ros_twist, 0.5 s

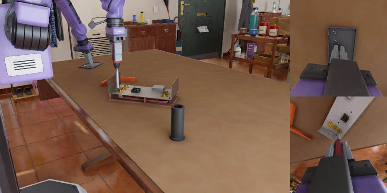R 391 -98 937, 0 0 -100, -4 -100 0, 28. L 467 545 791, 26 16 -95, 52 -85 0, 8. Base. Camera -7 -1072 1155, 45 82 -35, 88 -48 -2

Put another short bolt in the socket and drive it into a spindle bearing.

right_twist: {linear: {x: -0.002, y: 0.000, z: -0.009}, angular: {x: 0.00, y: 0.00, z: 0.00}}
right_gripper: {position: 0.000}
left_twist: {linear: {x: 0.000, y: 0.000, z: 0.000}, angular: {x: 0.00, y: 0.00, z: 0.00}}
left_gripper: {position: 0.009}
cmd_vel: {linear: {x: 0.000, y: 0.000}, angular: {z: 0.000}}
